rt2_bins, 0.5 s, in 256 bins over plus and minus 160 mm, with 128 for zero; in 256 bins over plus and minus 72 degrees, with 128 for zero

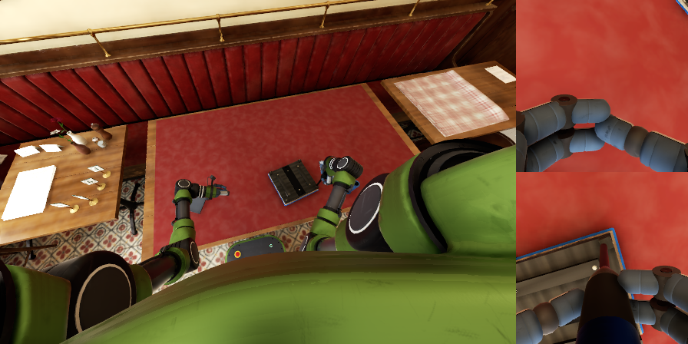R 386 -435 916, -1 -1 -100, -100 0 1, 19, tips 0 -18 128, 12 19 130, -12 18 129. L 470 84 823, 27 -59 -76, -64 -70 31, 0, tips 0 4 129, 12 -3 130, -12 -4 131. Base. Camera 93 -14 1737, 43 -10 -90, -23 -97 0

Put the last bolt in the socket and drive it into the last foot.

0 128 127 131 128 128 128 247 128 128 128 128 128 128 128 128 128 128 128 128 128 128 128 255 128 128 128 128 128 128 128 128 128 128 128 128
